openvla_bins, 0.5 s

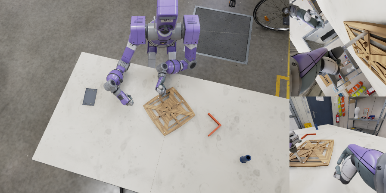R -93 30 1745, 57 14 81, 34 86 -39, 0, tips 17 36 106, 18 57 108, 7 44 74, -10 40 66. L 158 -7 1684, 57 77 -28, 82 -55 17, 0, tips 35 -64 102, 21 -39 67, 5 -38 66, -10 -35 60. Base. Camera 1689, -3 -40 -92

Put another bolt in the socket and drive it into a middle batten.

128 128 128 128 128 128 0 128 128 128 128 128 128 128 128 128 128 128 128 129 128 128 128 128 128 0 128 128 128 128 128 128 128 128 128 128 128 128 128 128 128
